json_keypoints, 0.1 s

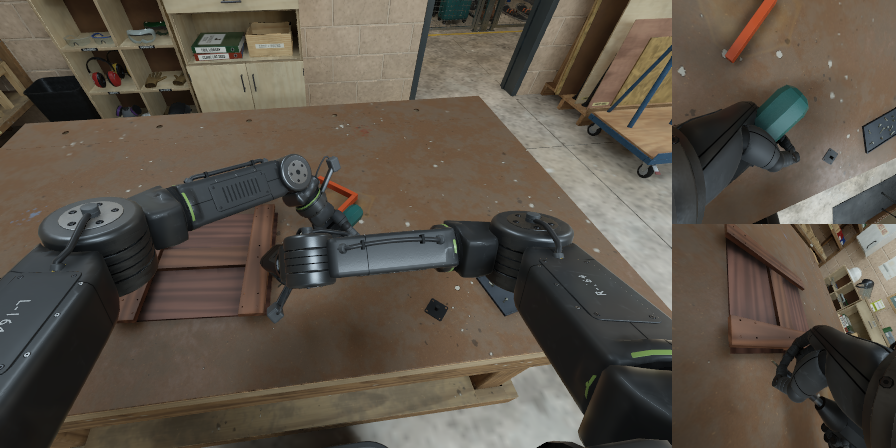R 444 51 75, 10 -12 -99, 73 68 -1, 0, tips 17 35 90, 17 44 91, 6 38 53, -9 36 47, -19 35 43. L 505 -104 94, -66 -68 -32, -45 2 89, 0, tips 14 -25 105, 17 -31 98, 5 -36 69, -8 -32 67, -20 -31 65. Base. Camera 133 -10 594, 65 -8 -76, -12 -99 0
{"right": {"points": [432.8, 65.7, 193.7, 437.0, 44.0, 75.3, 451.6, 57.6, 75.1], "thumb": [16.6, 35.4, 89.9], "index": [16.5, 43.9, 90.5], "middle": [5.7, 38.1, 53.0], "ring": [-8.6, 36.1, 47.3], "little": [-18.6, 35.2, 43.1]}, "left": {"points": [583.8, -22.1, 133.1, 500.2, -103.4, 103.1, 509.3, -103.7, 85.2], "thumb": [14.4, -25.0, 104.9], "index": [16.5, -31.0, 98.1], "middle": [4.9, -36.3, 68.8], "ring": [-8.5, -32.4, 66.9], "little": [-19.6, -31.5, 65.3]}, "base": [0.0, 0.0, 0.000]}

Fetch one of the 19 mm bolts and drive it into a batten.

{"right": {"points": [435.1, 63.7, 193.4, 439.3, 41.9, 75.0, 454.0, 55.5, 74.7], "thumb": [15.9, 44.5, 84.3], "index": [18.5, 34.9, 84.5], "middle": [5.7, 38.2, 53.0], "ring": [-8.7, 36.1, 47.8], "little": [-18.2, 35.1, 43.6]}, "left": {"points": [582.2, -19.6, 133.6, 499.6, -101.7, 102.9, 508.7, -101.7, 85.1], "thumb": [17.2, -46.2, 98.8], "index": [19.4, -16.5, 87.7], "middle": [5.1, -36.9, 62.4], "ring": [-8.7, -33.9, 55.0], "little": [-18.0, -33.2, 50.2]}, "base": [0.0, 0.1, 0.000]}
